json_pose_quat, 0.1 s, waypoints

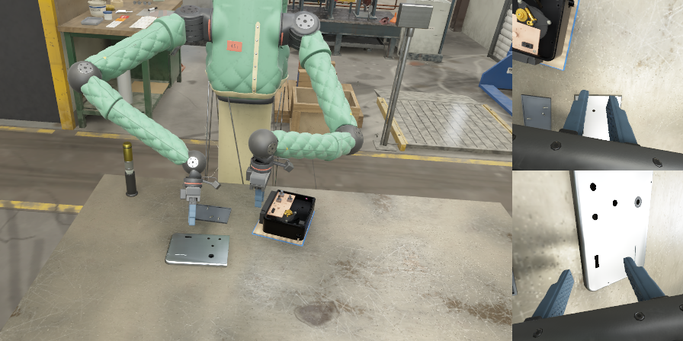R 776 -131 63, 52 3 -85, 84 19 52, 68. L 848 104 222, 0 1 -100, 98 -18 0, 25. Base. Camera 2036 102 1041, -86 -1 -51, -4 100 5
{"right": {"position": [0.776, -0.131, 0.063], "rotation": [0.201, 0.609, 0.746, 0.182], "gripper": 0.068}, "left": {"position": [0.848, 0.104, 0.222], "rotation": [0.003, -0.768, -0.641, -0.002], "gripper": 0.025}, "base": [0.000, 0.000, 0.000]}

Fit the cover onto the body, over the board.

{"right": {"position": [0.772, -0.126, 0.065], "rotation": [0.165, 0.461, 0.866, 0.104]}, "left": {"position": [0.877, 0.101, 0.208], "rotation": [0.001, -0.885, -0.466, -0.001], "gripper": 0.034}}
